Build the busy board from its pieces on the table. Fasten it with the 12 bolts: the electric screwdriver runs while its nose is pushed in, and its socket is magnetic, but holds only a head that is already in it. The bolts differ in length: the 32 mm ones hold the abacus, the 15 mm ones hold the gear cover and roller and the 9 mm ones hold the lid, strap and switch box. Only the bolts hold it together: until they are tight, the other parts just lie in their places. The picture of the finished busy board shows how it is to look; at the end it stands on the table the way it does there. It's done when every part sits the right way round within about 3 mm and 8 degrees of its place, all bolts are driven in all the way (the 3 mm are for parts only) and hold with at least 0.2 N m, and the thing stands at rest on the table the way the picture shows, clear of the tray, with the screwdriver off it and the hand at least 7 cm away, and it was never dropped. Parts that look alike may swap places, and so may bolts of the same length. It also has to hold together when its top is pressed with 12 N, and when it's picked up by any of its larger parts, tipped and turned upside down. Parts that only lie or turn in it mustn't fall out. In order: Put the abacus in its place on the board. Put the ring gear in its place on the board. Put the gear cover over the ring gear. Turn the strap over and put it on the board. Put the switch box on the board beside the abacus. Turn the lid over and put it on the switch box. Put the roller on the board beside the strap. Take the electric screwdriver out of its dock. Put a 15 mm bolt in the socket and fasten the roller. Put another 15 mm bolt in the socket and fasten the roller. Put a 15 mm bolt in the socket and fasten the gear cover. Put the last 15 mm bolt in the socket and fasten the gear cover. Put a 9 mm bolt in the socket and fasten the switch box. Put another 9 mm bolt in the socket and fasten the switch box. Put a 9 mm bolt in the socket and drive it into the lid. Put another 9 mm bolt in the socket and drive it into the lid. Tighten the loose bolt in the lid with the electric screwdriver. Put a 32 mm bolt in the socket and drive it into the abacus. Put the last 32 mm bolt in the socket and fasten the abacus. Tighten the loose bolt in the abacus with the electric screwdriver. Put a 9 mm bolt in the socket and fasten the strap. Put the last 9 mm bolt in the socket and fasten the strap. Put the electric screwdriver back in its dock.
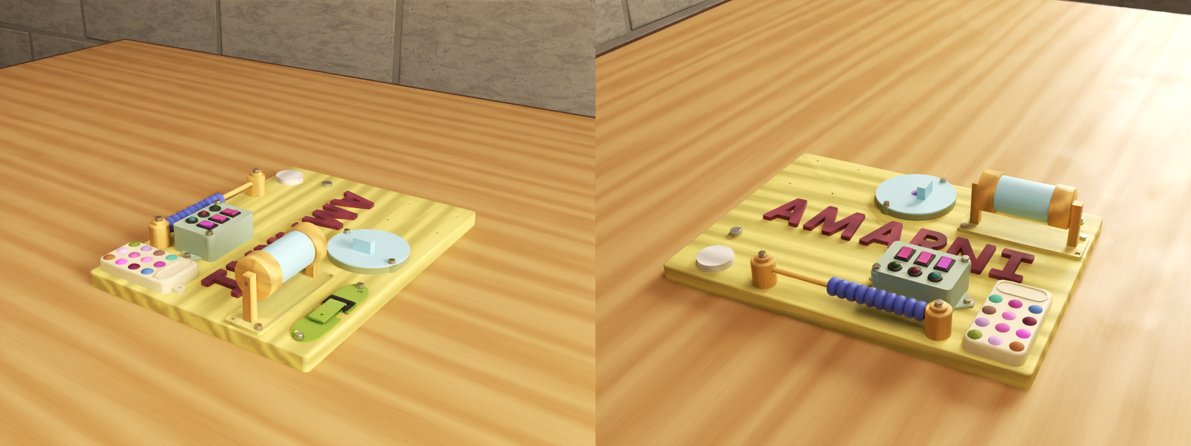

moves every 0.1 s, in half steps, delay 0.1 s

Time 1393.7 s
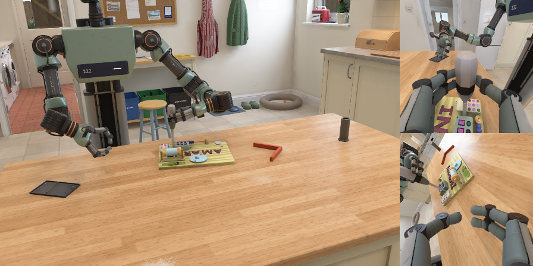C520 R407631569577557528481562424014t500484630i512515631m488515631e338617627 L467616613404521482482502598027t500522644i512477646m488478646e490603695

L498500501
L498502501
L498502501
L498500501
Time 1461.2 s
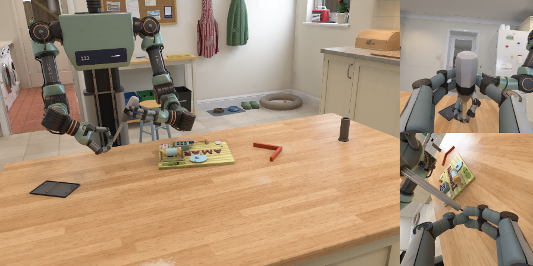C520 R408630569577557528480563425000t500495628i512503629m488503630e338603630 L430596576414465463462496592027t500522644i512477646m488478646e453603671

R493504502t500490502i500511502m500511501 L514480510499500498500
R491508502t500491501m500510501 L526474517501500496500
R493506502 L546482537503502488500
Ri500503500 L560494555505502483500
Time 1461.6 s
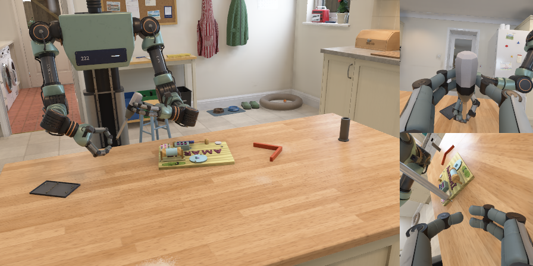C520 R407631569577557528481563425011t500486629i512513631m488513631e337603630 L435593579413467463462496592027t500522644i512477646m488478646e456603673

L566500561506502479500
L570498562506502479500
L570498562506502479500
L567496559506502479500
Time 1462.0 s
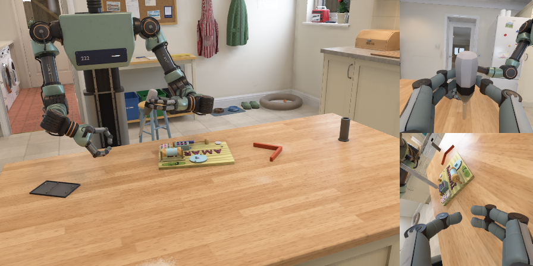C520 R407631570577557528480563425014t500484629i512515631m488515631e336603630 L450593592409484463462498593027t500522644i512477646m488478646e471600685

L567498559506502479500
L568498562506502479500
L570498562506502477500
L568498562506502477500
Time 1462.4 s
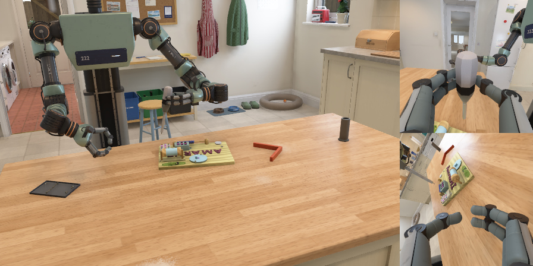C520 R407631569577557528480563425014t500484629i512515631m488515631e336603630 L466594605407501463463500593027t500522644i512477646m488478646e486591697

L565500561506502479500
L563506558506502479500
L544530543504502485500
L522552525502502492500
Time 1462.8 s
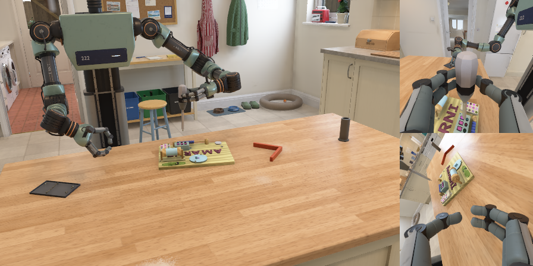C520 R407631570577557528480563425014t500484629i512515631m488515631e336603630 L480596618408518465464502593027t500522644i512477646m488478646e499577708

L508552510
L499536504
L495516503
hold
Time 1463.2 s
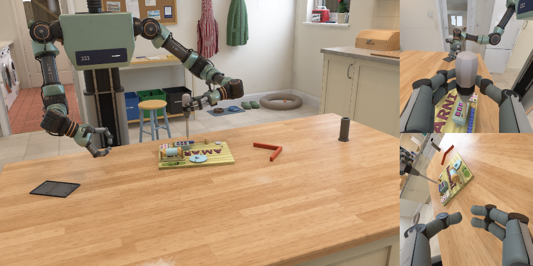C520 R407631569577557528480563425014t500484629i512515631m488515631e336603629 L483607620408520465465502594027t500522644i512477646m488478646e497580707

hold
L498496501501500498500
hold
hold
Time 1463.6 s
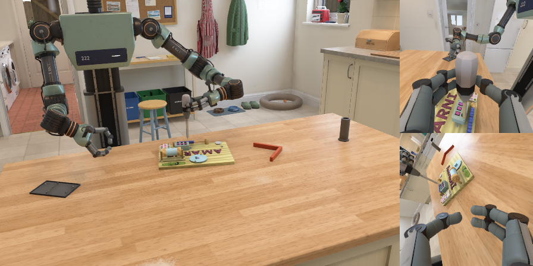C520 R407631570577557527480563425014t500484629i512515631m488515631e336603630 L482607620408520466465502594027t500522644i512477646m488478646e497580707

hold
hold
hold
hold
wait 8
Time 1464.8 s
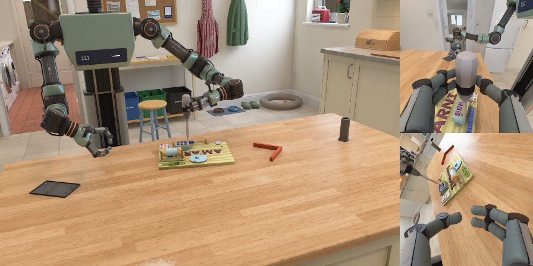C520 R407631569577557528480563425014t500484629i512515631m488515631e336603630 L482607620408520466465502594027t500522644i512477646m488478646e497580707

hold
hold
hold
hold
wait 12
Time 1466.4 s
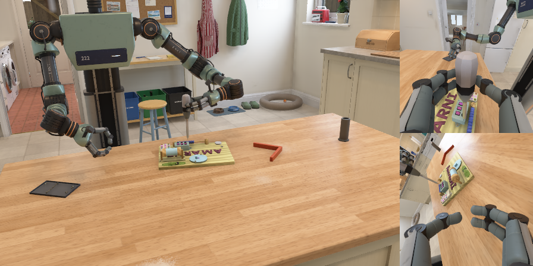C520 R407631569577557528480563425014t500484629i512515631m488515631e336603630 L482607620408520466465502594027t500522644i512477646m488478646e497580707

hold
hold
hold
hold
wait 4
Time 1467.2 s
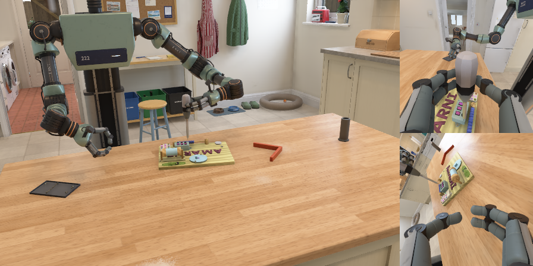C520 R407631569577557528480563425014t500484629i512515631m488515631e336603630 L482607620408520466465502594027t500522644i512477646m488478646e497580707

hold
hold
hold
hold
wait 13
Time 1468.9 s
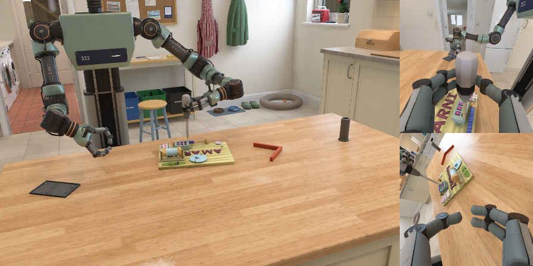C520 R407631569577557528480563425014t500484629i512515631m488515631e336603630 L482607620408520466465502594027t500522644i512477646m488478646e497580707

hold
hold
hold
hold
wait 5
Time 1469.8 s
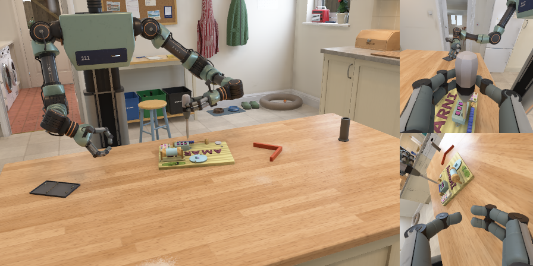C520 R407631569577557528480563425014t500484629i512515631m488515631e336603630 L482607620408520466465502594027t500522644i512477646m488478646e497580707

hold
hold
hold
hold
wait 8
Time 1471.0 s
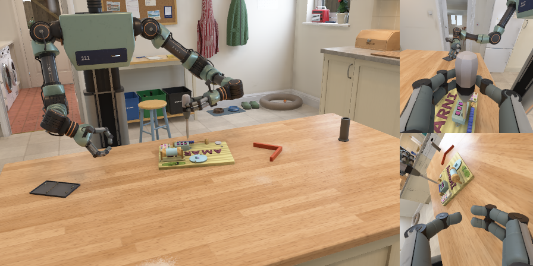C520 R407631569577557528480563425014t500484629i512515631m488515631e336603630 L482607620408520466465502594027t500522644i512477646m488478646e497580707

hold
hold
hold
hold
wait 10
